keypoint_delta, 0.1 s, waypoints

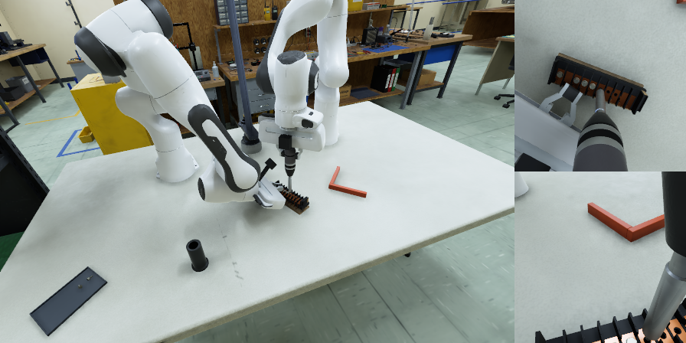R 37 548 654, 83 37 41, 44 0 -90, 0. L 75 400 636, 0 100 -1, 89 -1 -45, 35. Camera 1360, -4 59 81, 100 7 0

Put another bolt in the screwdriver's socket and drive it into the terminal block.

R500503500500498500500498500 L498502501473500514535500482
